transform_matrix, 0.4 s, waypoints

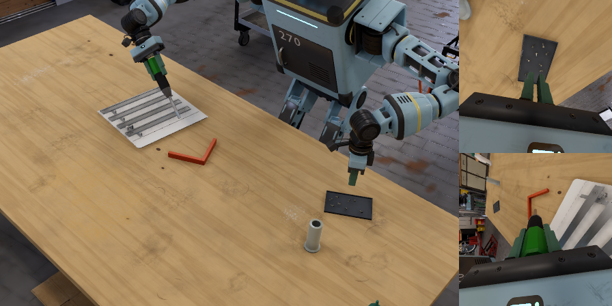R 502 -312 966, 13 74 -66, 51 -63 -59, 33. L 383 432 872, -1 0 -100, -86 -50 1, 9. Base. Camera 1605 1013 2036, -58 -51 -64, -68 73 3
right matrix: 0.852 0.507 0.134 0.502 0.257 -0.626 0.737 -0.312 0.457 -0.593 -0.663 0.966; gripper: 0.033
left matrix: 0.503 -0.864 -0.008 0.383 -0.864 -0.503 -0.004 0.432 -0.001 0.009 -1.000 0.872; gripper: 0.009
base: 0.000 0.000 0.000

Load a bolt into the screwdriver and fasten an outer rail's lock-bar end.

right matrix: 0.851 0.507 0.134 0.501 0.255 -0.623 0.739 -0.312 0.459 -0.595 -0.660 0.967; gripper: 0.000
left matrix: 0.701 -0.713 -0.013 0.391 -0.713 -0.701 0.000 0.419 -0.009 0.009 -1.000 0.787
